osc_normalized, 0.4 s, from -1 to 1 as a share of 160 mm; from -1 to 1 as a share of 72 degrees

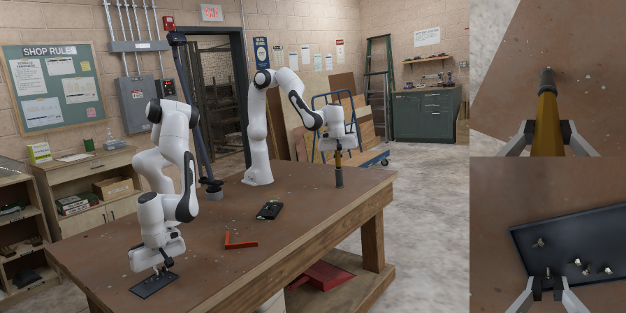R 465 -649 21, -1 0 -100, -14 -99 0, 13. L 550 459 182, -1 0 -100, -80 -59 1, 28. Camera 1510 -1163 643, -73 66 -21, 69 72 -13

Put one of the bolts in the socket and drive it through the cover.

[0.092, -0.014, 0.039, 0.000, 0.000, 0.000, 0.68, 0.000, 0.000, 0.000, 0.000, 0.000, 0.000, 1.00]
